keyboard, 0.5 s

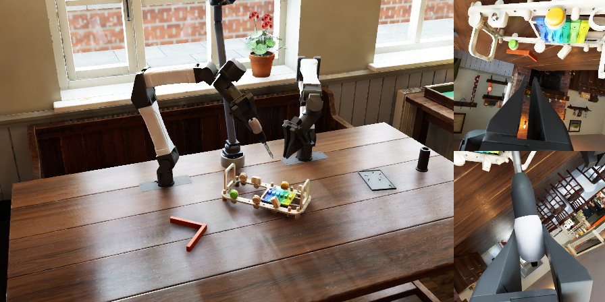R 91 666 1555, 60 54 -59, 80 -48 37, 34. L 212 804 1604, -65 57 -50, 63 3 -78, 10. Camera 952, 0 44 90, 100 1 0

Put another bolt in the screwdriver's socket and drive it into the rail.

R> d41 f8 s32 k6 q18 j13 x10 L> d57 f15 s8 i18 q26 j7
